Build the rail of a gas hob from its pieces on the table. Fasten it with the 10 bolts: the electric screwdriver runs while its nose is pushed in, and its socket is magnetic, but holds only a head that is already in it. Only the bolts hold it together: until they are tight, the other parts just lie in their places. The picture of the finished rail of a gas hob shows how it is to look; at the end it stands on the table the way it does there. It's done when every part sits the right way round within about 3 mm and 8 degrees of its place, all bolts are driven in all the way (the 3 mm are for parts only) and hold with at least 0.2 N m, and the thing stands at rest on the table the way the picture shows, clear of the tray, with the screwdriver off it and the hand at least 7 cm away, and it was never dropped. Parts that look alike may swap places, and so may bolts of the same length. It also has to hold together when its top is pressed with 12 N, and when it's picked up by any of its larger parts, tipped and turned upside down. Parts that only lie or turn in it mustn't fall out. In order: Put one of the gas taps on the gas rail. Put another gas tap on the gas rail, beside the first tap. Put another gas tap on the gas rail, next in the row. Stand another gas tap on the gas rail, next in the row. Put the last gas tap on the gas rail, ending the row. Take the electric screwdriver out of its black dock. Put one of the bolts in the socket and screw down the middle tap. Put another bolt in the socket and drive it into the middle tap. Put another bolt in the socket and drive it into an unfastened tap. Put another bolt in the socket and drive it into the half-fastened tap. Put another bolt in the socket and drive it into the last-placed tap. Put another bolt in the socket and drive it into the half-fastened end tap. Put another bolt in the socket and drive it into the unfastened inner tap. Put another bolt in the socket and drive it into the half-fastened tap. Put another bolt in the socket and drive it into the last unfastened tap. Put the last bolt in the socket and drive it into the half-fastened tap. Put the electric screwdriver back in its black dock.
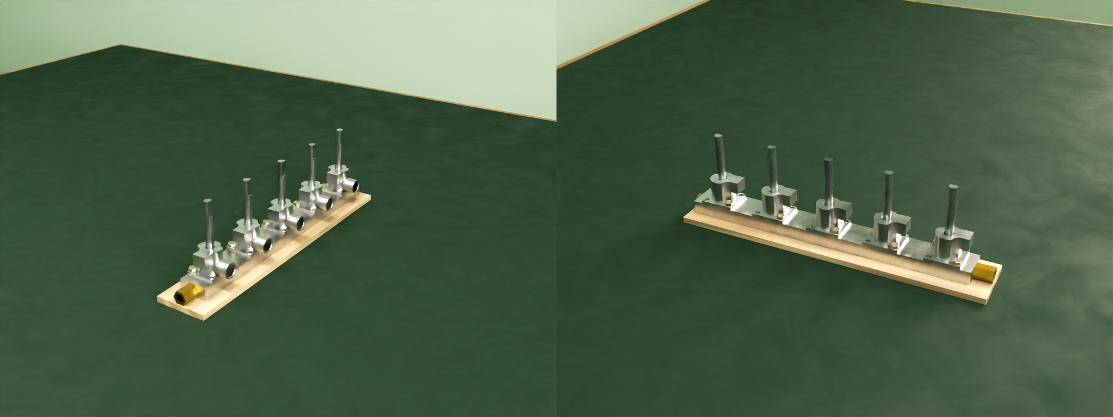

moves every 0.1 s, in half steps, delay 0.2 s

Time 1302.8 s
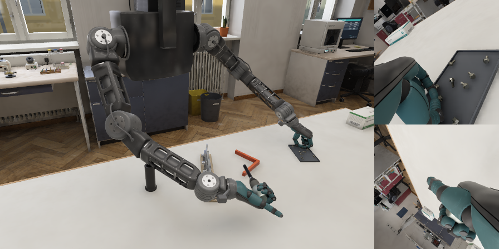C528 R576625394586450508551586490000t565595580i521534568m504531561r489533567e450598440 L658670518512599492416514553000t518459605i519446607m506456567r490459559e579587597

L498482501t501496498i501505497m500500497r500499498
L502472499t501497499i501504498m500499498
L500464500t501498499i501503498r500499499
L500470500r500499499
Lt500499499i500502499r500499500
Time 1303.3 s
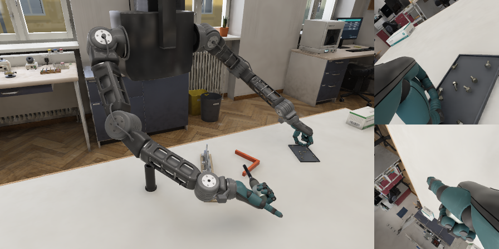C528 R576625394586450508551586490000t565595580i521534568m504531561r489533567e450598440 L658664518512599493416514553000t518460605i519446607m506456563r490458556e579584600

L500498500m500500501r500500501
L500500500i500501499m500500502r500500502
Lm500500503r500501502
Lt500499500r500501502
Lm500500502
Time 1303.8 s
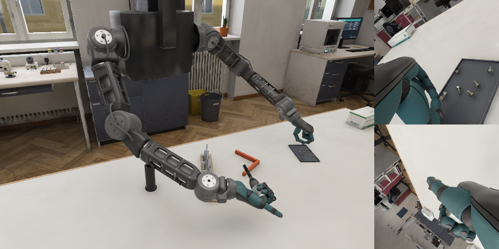C528 R576625394586450508551586490000t565595580i521534568m504531561r489533567e450598440 L658663518512599493416514553000t518460605i519446607m506456565r490458558e580583600

Lr500500501
Lr500500501
Li500502500m500500501
hold
hold
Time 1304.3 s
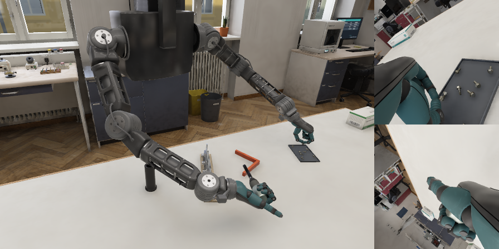C528 R576625394586450508551586490000t565595580i521534568m504531561r489533567e450598440 L658663518512599493416514553000t518460605i519446607m506456567r490458560e580583600

hold
Lt500498499
hold
Lt501498499m500500501
Lr500500501
hold
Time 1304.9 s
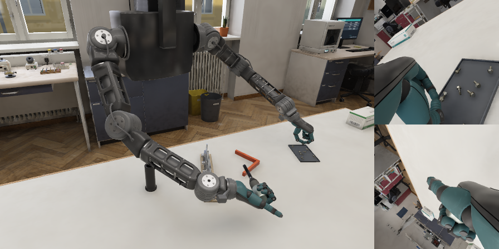C528 R576625394586450508551586490000t565595580i521534568m504531561r489533567e450598440 L658663518512599493416514553000t518460606i519446608m506456567r490459560e580583600

hold
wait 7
L495500496500498500500
L489498493499498503500
L477496483499498505500
L468492477500496507500
